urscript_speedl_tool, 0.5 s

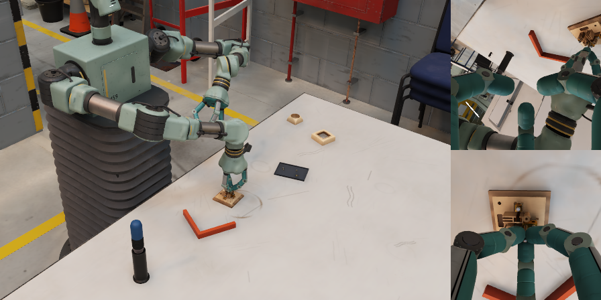R 39 1149 1475, -3 100 8, 43 8 -90, 1, tips 0 -9 144, 7 4 144, -7 4 144. L -47 997 1608, -28 64 -71, 62 69 37, 26, tips 0 21 132, 19 -10 132, -18 -10 133. Base. Camera 1204, 1 56 83, 100 -2 0

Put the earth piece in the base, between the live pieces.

speedl(in_tool([0.002, -0.002, 0.001, 0.00, 0.00, 0.00]), a=5) # right
rq_move(255) # right
set_thumb([0.000, 0.000, 0.000]) # right
set_index([0.000, 0.000, 0.000]) # right
set_middle([0.000, 0.000, 0.000]) # right
speedl(in_tool([0.000, 0.000, 0.000, 0.00, 0.00, 0.00]), a=5) # left
rq_move(208) # left
set_thumb([0.000, 0.000, 0.000]) # left
set_index([0.000, 0.000, 0.000]) # left
set_middle([0.000, 0.000, 0.000]) # left
set_base([0.000, 0.000, 0.000])
